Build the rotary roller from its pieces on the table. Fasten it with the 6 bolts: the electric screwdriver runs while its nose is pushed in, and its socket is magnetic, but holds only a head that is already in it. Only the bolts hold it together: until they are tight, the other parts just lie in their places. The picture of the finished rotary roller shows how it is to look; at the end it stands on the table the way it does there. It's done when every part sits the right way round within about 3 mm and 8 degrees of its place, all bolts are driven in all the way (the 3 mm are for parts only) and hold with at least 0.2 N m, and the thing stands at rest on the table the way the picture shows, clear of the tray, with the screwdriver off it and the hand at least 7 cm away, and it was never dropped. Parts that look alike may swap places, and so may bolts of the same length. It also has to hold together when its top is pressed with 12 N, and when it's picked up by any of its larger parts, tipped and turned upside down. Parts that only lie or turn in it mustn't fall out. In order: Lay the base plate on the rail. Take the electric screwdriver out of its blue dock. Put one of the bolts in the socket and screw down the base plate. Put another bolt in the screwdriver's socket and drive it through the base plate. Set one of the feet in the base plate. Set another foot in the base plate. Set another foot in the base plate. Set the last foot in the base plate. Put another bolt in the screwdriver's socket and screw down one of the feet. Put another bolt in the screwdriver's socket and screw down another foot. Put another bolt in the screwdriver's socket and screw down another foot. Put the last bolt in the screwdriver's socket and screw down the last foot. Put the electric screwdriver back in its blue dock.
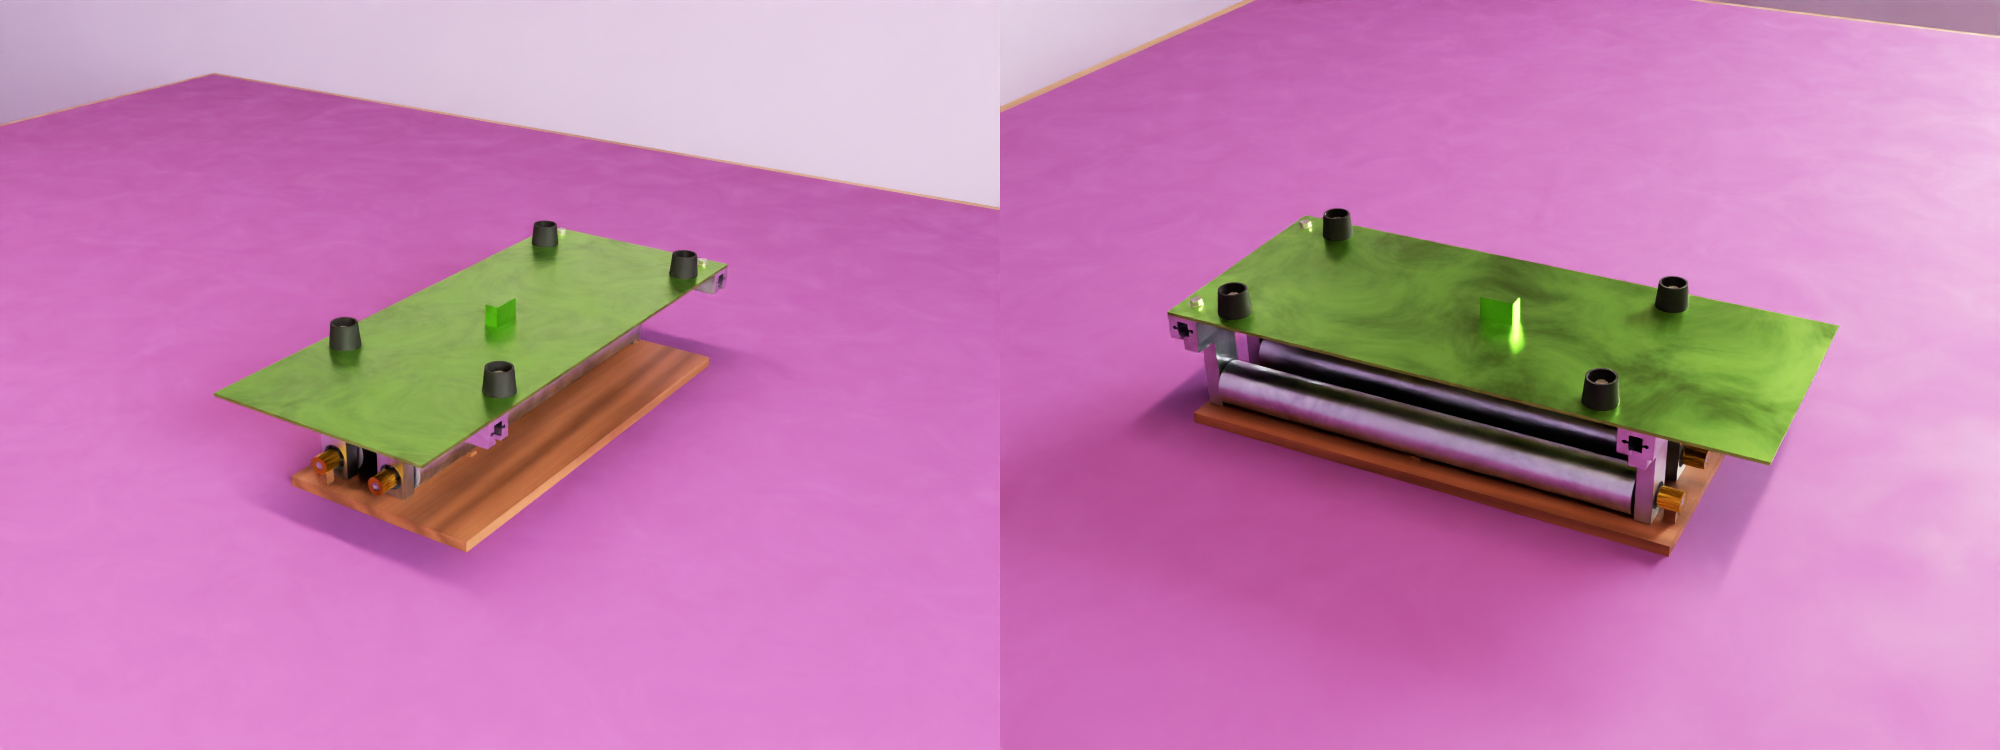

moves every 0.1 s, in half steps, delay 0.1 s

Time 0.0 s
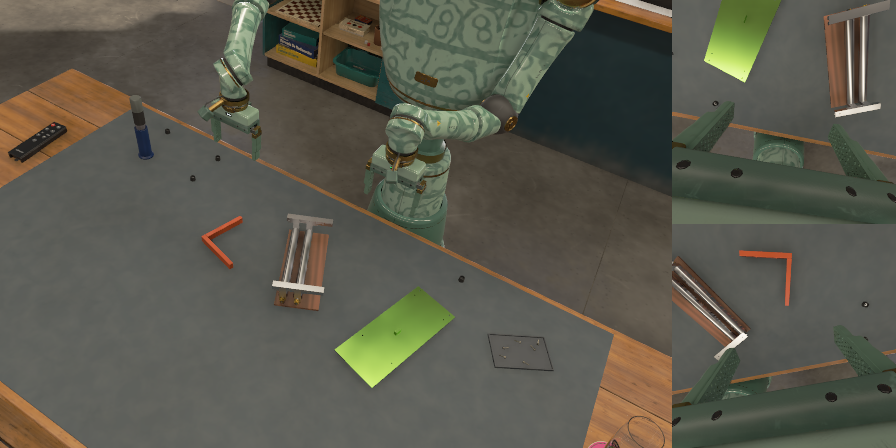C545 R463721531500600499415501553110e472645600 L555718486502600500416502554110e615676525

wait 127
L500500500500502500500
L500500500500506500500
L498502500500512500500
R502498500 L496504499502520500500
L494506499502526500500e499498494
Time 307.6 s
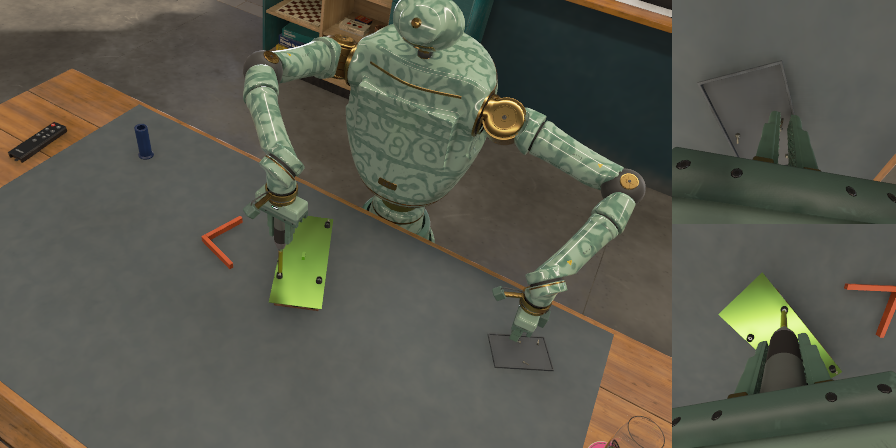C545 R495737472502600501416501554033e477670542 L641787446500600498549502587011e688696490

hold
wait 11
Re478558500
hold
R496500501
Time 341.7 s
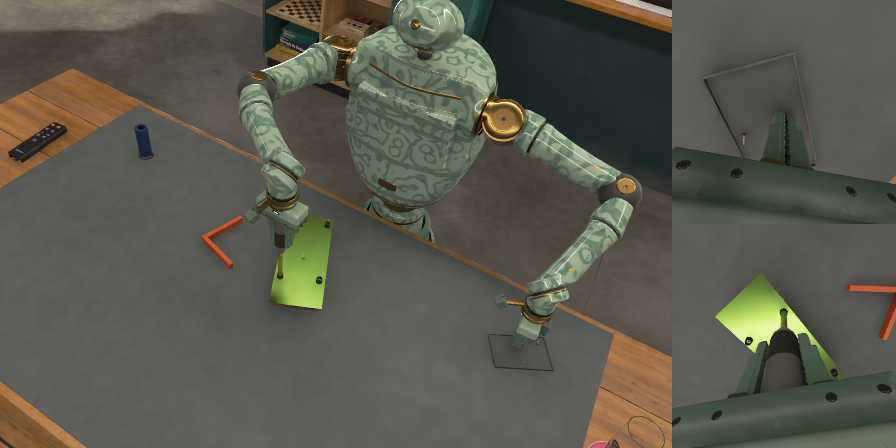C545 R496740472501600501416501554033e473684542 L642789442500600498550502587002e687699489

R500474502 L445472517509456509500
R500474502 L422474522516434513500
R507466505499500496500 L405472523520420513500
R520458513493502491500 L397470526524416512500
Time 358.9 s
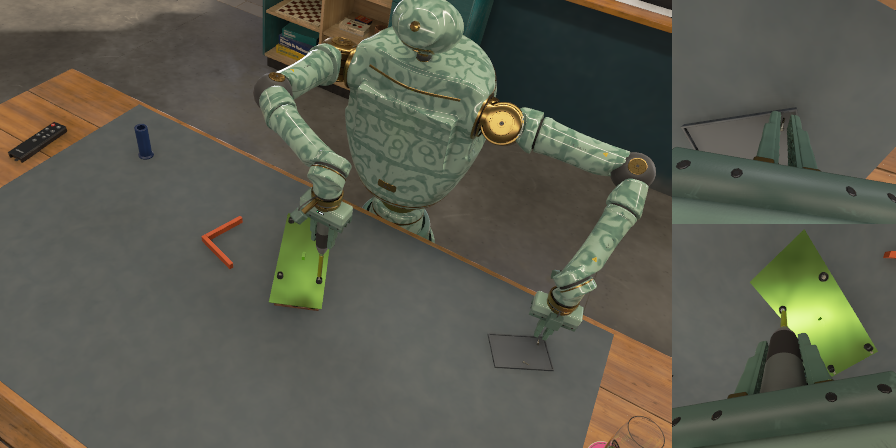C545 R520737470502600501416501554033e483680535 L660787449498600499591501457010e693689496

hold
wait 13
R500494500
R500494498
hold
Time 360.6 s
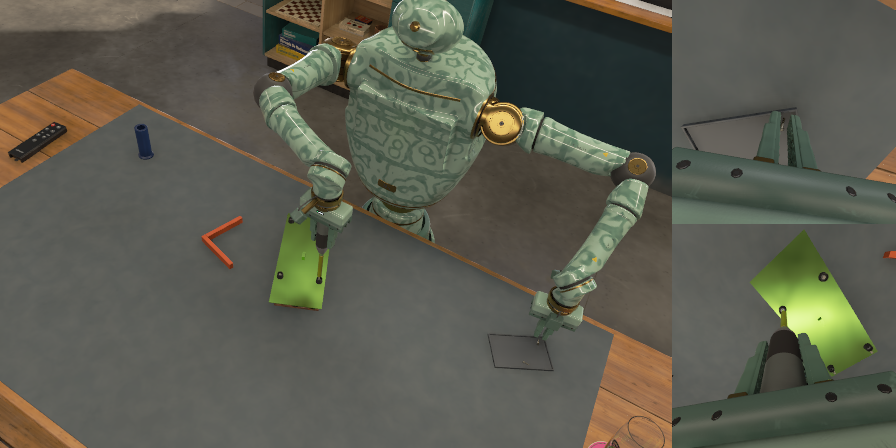C545 R520736470502600501416501554033e483680535 L660787449498600499591501457010e693689496

R502500500
hold
R500502502
hold
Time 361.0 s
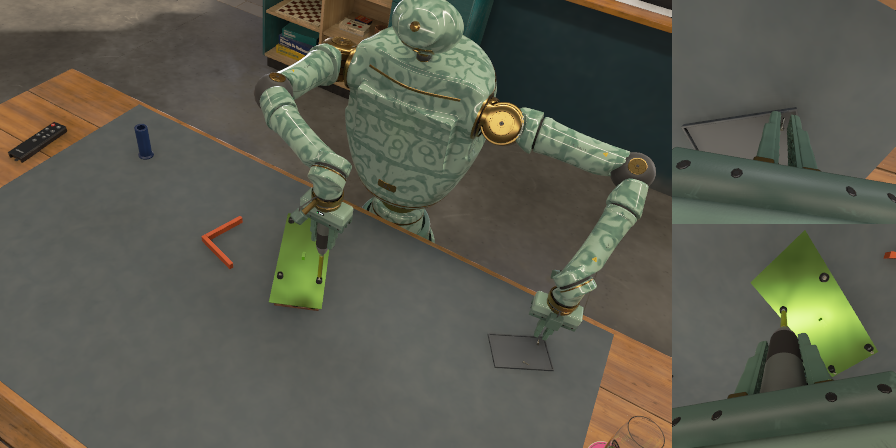C545 R520737470502600501416501554033e483680534 L660787449498600499591501457010e693689496

hold
hold
R500500500
hold
hold
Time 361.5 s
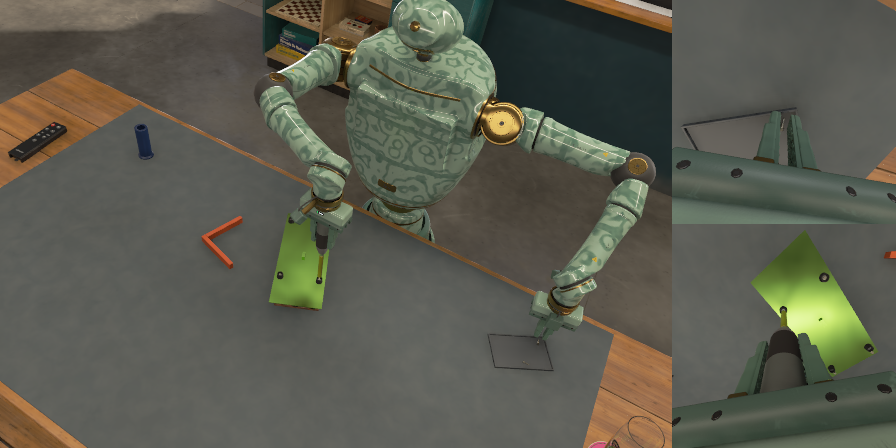C545 R520737470502600501416502554033e483680535 L660787449498600499591501458010e693689496

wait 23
R500496500
R502492500
R502494500
R502498502
R500502502
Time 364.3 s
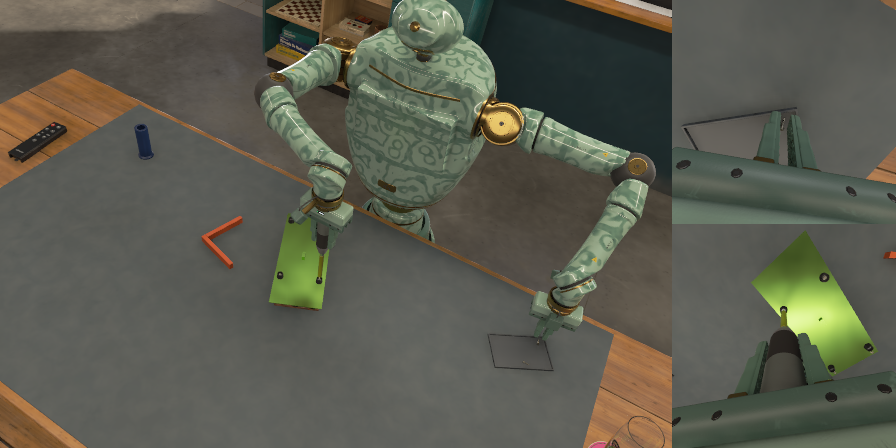C545 R520736470502600501416501554033e484679534 L660787449498600499591501457010e693689496

R500502502
R500502500
hold
hold
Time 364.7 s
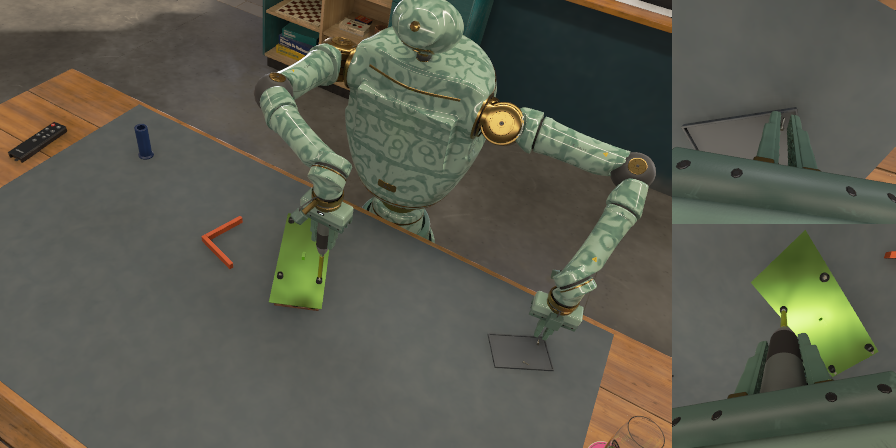C545 R520737470502600501416501554033e484680534 L660787449498600499591501457010e693689496

hold
R500500502
hold
hold
hold
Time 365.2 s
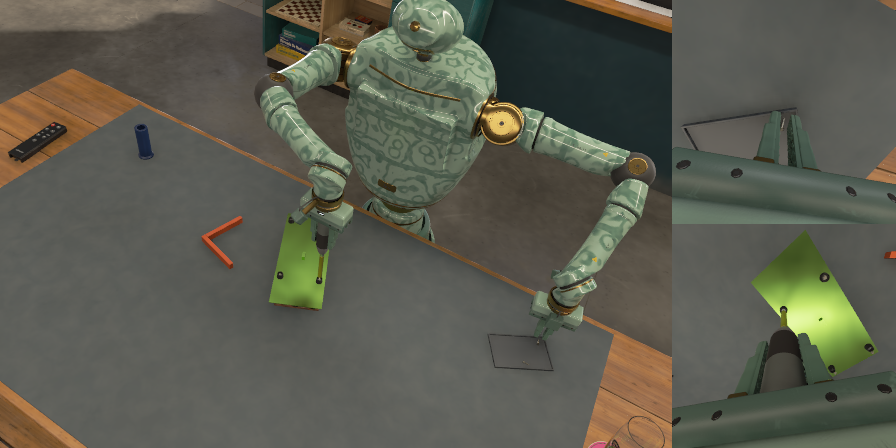C545 R520737470502600500416502554033e484680534 L660787449498600499591501458010e693689496

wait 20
R500500500
R498498498
hold
R500498498
R502498498
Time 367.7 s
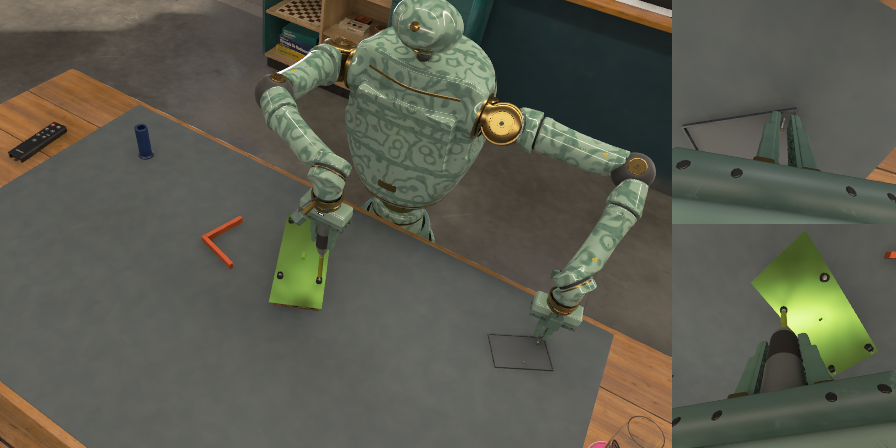C545 R520737469502600501416501554033e484680534 L660787449498600499591501457010e693689496

R504498501
R504498503
R501498504
R501500506
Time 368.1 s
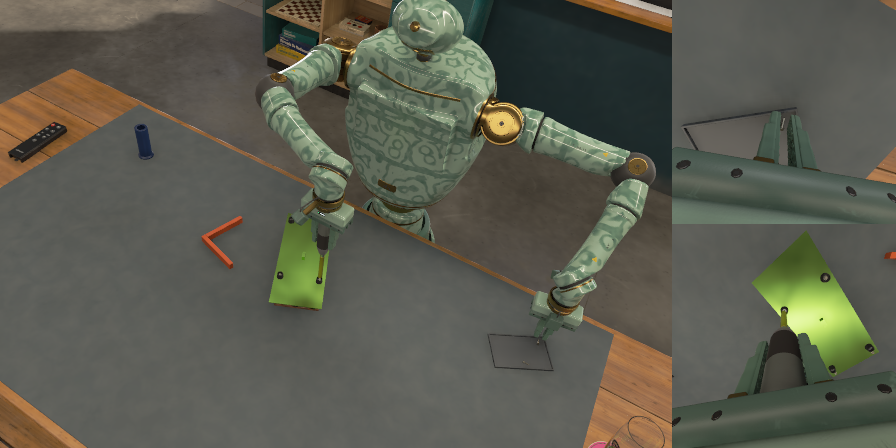C545 R520737469502600500416501554033e484680534 L660787449498600499591501457010e693689496

R499500506
R499498506
R497498504
R496500501
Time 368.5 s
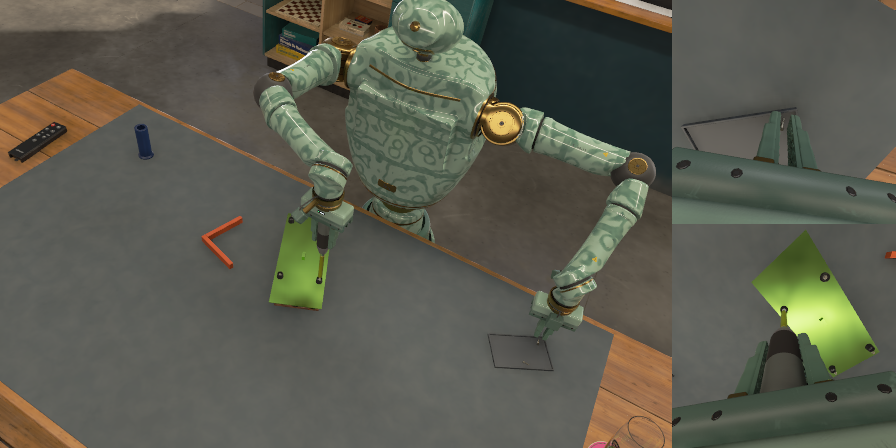C545 R520736470502600500416502554033e483680535 L660787449498600499591501458010e693689496

hold
R496498499
hold
R498500498
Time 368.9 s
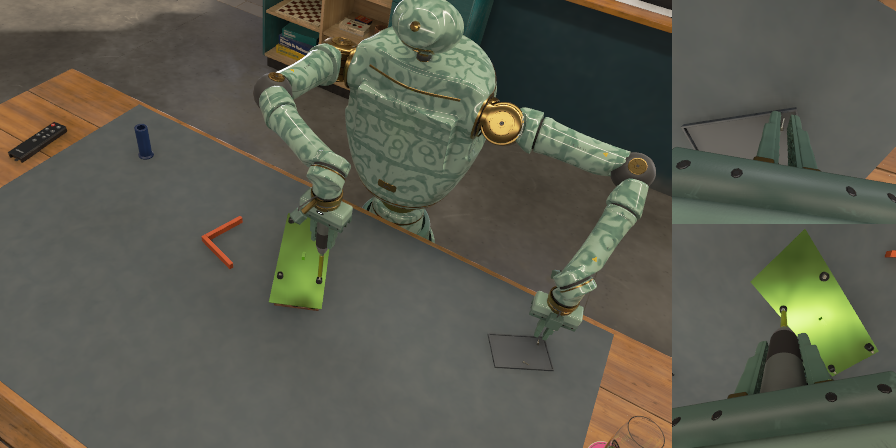C545 R520737470503600501416502554033e483680535 L660787449498600499591501458010e693689496

R503498496
hold
R502500500
hold
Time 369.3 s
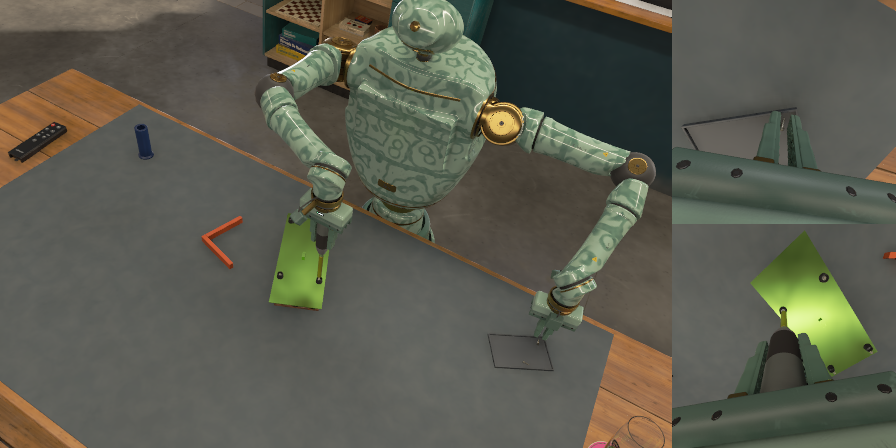C545 R520737469502600501416501554033e484680534 L660787449498600499591501457010e693689496

R501498504
hold
hold
R500498500
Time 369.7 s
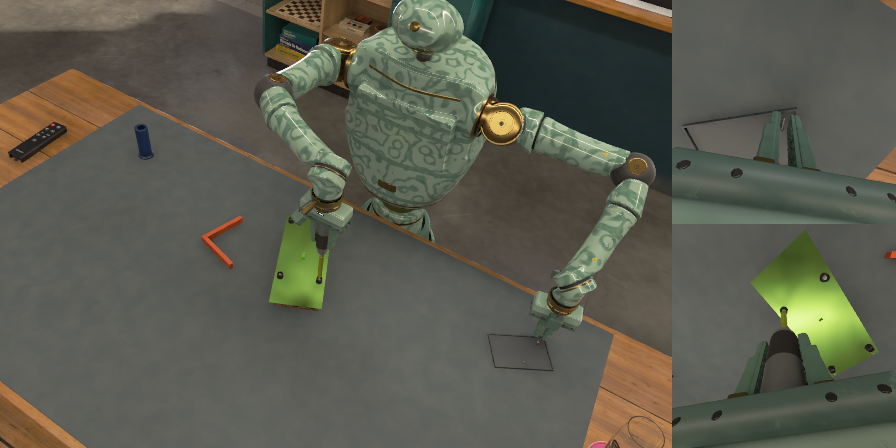C545 R520737470502600500416501554033e483680534 L660787449498600499591501457010e693689496

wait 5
R500498502
hold
R500500502
R502502502
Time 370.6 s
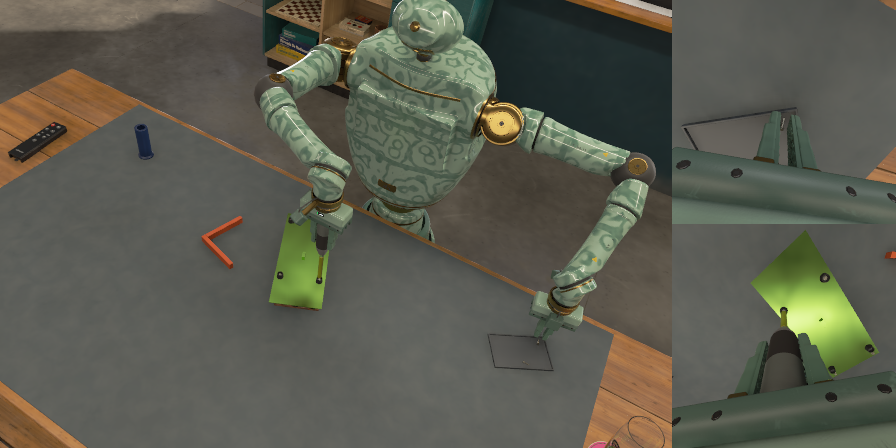C545 R520737470502600501416501554033e484680534 L660787449498600499591501458010e693689496

R502502502
hold
R500500502
R500502502
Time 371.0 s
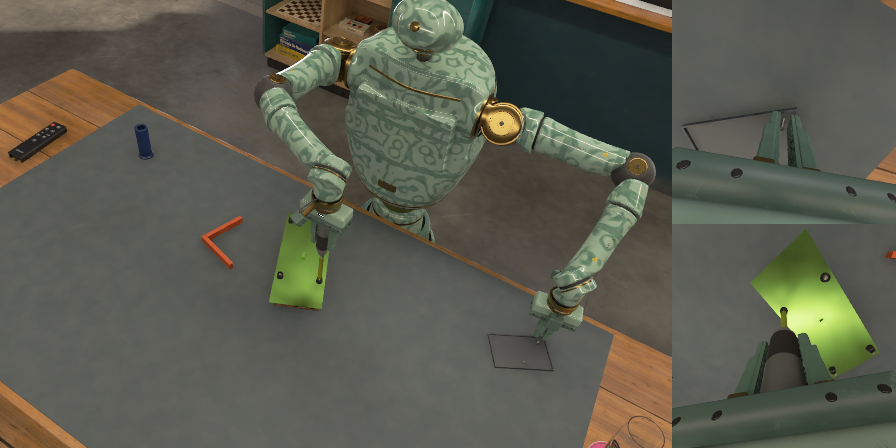C545 R520738470502600501416501554033e483681534 L660787449498600499591501457010e693689496

R500502500
R500502500
hold
hold
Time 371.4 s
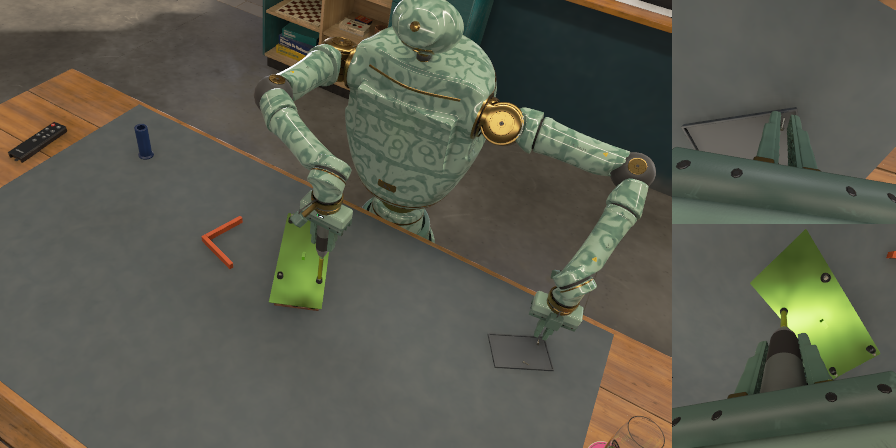C545 R520739470502600501416501554033e484681534 L660787449498600499591501457010e693689496

hold
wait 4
R500500502
hold
hold
